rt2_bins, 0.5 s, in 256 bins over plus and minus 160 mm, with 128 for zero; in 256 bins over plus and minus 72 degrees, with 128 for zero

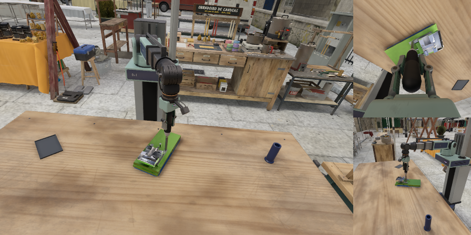R 647 177 210, 1 0 -100, 69 -73 1, 32. Base. Camera 1276 181 686, -82 4 -57, -1 100 8

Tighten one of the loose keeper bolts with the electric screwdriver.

0 124 129 126 128 128 128 255 128 128 128
